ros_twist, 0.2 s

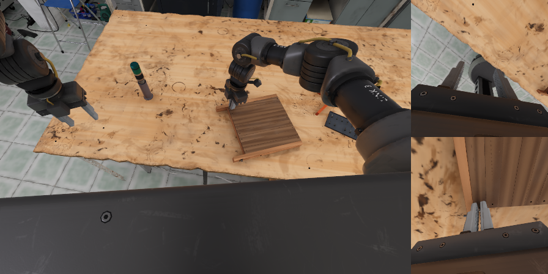R 591 -157 56, -2 4 -100, -94 -34 0, 6. L 419 350 269, 0 0 -100, 26 -96 0, 60. Base. Camera 112 -4 725, 44 -3 -90, -6 -100 0

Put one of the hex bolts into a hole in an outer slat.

right_twist: {linear: {x: -0.005, y: 0.005, z: -0.005}, angular: {x: 0.00, y: 0.00, z: 0.00}}
right_gripper: {position: 0.000}
left_twist: {linear: {x: 0.000, y: 0.000, z: 0.000}, angular: {x: 0.00, y: 0.00, z: 0.00}}
left_gripper: {position: 0.060}
cmd_vel: {linear: {x: 0.000, y: 0.000}, angular: {z: 0.00}}
